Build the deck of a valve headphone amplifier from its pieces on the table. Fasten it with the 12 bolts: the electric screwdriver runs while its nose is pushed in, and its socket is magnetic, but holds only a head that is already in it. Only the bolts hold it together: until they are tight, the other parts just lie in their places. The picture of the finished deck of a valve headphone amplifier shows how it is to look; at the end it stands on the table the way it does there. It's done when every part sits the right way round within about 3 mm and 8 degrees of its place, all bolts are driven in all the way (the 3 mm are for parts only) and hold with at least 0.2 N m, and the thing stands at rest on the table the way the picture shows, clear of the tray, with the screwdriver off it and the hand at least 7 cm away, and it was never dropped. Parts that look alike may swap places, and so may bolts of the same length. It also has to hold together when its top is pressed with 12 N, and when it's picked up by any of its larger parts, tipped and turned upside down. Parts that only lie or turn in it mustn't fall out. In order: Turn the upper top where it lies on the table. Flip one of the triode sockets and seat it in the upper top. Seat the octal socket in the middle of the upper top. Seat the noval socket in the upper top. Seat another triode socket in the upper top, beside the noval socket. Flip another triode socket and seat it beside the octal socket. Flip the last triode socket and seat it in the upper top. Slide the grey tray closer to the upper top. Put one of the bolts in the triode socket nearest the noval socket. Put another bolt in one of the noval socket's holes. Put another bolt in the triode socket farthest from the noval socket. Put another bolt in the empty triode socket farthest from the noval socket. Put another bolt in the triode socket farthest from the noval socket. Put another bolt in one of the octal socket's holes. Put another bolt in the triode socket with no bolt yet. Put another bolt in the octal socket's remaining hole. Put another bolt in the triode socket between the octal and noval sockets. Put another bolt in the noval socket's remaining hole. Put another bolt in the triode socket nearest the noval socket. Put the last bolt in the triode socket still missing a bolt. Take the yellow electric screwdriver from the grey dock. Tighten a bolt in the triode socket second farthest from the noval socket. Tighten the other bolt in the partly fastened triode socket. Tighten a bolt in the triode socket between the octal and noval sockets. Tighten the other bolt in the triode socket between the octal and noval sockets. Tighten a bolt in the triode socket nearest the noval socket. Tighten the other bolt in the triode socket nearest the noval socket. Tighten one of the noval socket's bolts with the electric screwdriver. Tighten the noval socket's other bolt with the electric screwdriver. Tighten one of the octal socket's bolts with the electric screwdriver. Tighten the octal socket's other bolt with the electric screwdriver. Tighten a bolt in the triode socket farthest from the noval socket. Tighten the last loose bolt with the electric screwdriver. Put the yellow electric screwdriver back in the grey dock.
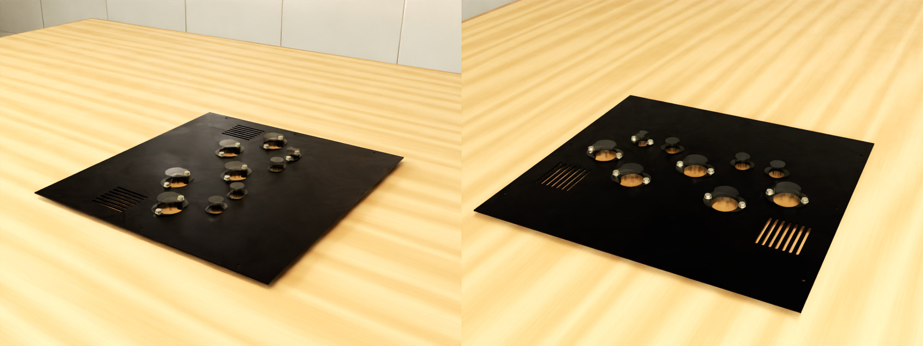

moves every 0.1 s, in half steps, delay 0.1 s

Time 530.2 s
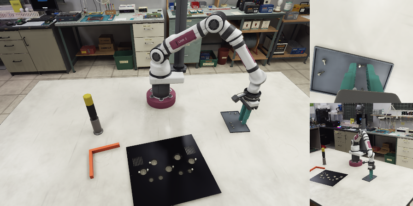C537 R601664421500600500518500402017

R500510500
hold
R500502500500500500483
hold
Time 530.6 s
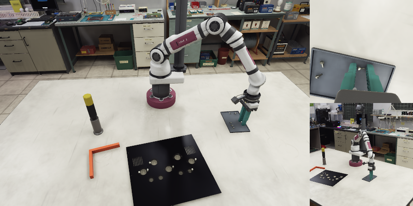C537 R601666421500600500517500402017

hold
hold
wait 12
R498496500
R498482500
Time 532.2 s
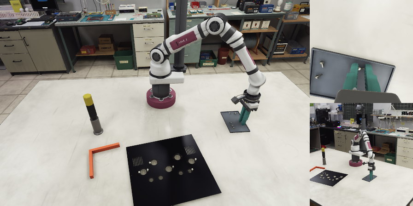C537 R601666421500600500517500402011

R496474502
R487476507
R485494509
R489514505
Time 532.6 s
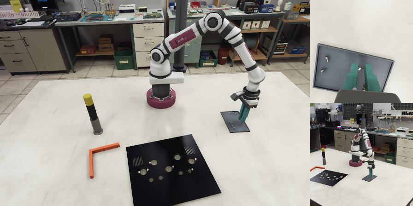C537 R599661422500600500518500402011

R494524501
R498518500500502500500
R500510500
R500506498
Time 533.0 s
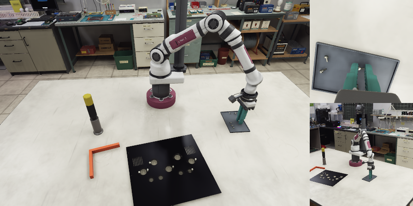C537 R598665422500600500517501401011

hold
R500502500
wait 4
R498500500500500500515
R498500500500500500506
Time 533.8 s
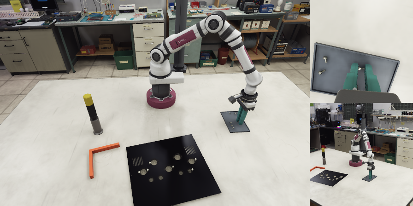C537 R598666422500600500517500401011

R500500500
hold
hold
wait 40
R500488500500502500500
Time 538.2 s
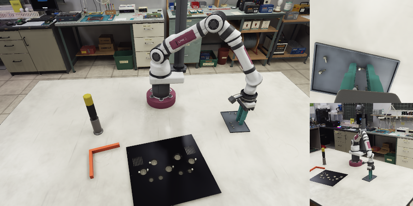C537 R598666422500600500517500401017

R500472502498508500500
R500466502496526500500
R502474504492548499500
R502482504490562497500
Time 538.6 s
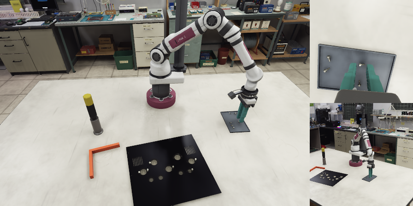C537 R598661423500600498504498400017

R498488504488568497500
R498488502488570495500
R498490504491570493500
R500490502491570489500
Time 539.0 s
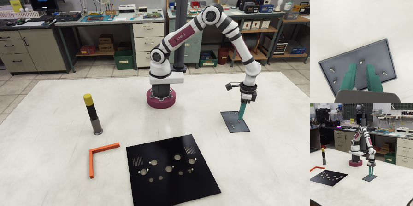C537 R597658424500600490457491410017

R498492502491570487500
R498492502491568487500
R498494504491570485500
R500500504494566483500
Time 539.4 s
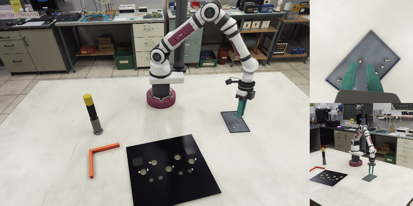C537 R597656424503599483419492441017

R500506504496562484500
R500518502497546488500
R500530500499528492500
R500526498500512496500
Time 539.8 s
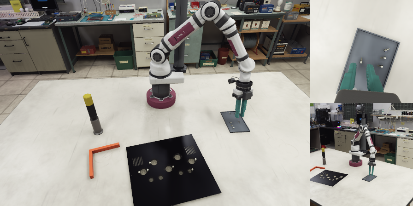C537 R597659425505598478403499476017

R500512498
R500502500
hold
hold
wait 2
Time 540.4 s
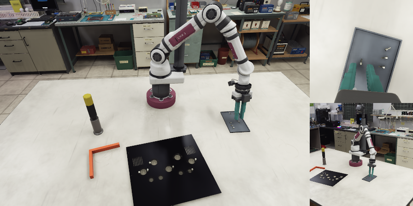C537 R597661425505598478402501479017

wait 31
R500500500500500500494
R500504500
R500512498500502500500
R502516496
R502516496
R500516498
